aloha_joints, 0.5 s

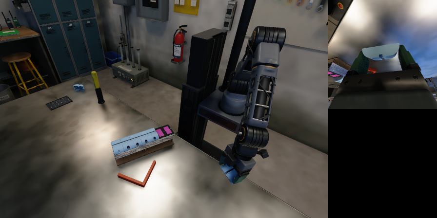R joints 65 27 111 -10 37 62, 224 -410 890, -7 -12 -99, 87 -49 0, 74. Torso joints 480. Base. Camera 256 -862 1476, -50 60 -62, 76 65 2
[1.141, 0.479, 1.940, -0.177, 0.653, 1.084, 0.79, 0.480, 0.000, 0.000, 0.000]

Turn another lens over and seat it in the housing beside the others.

[1.019, 0.348, 2.132, -0.824, 0.542, 1.678, 0.63, 0.480, 0.000, 0.000, 0.000]
